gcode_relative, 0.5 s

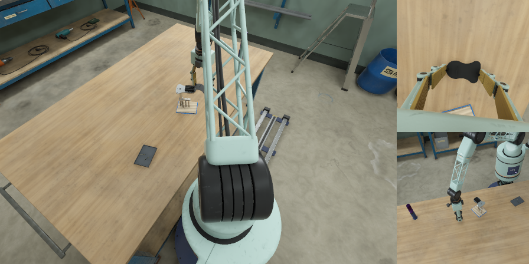R 509 -669 26, 0 0 -100, -100 -1 0, 108. Base. Camera 19 149 825, 31 -49 -81, -84 -54 0

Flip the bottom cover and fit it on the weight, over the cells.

G91 G1 X-0.6 Y0.8 Z16.3 A0.0 B0.0 C-0.5 S98.1
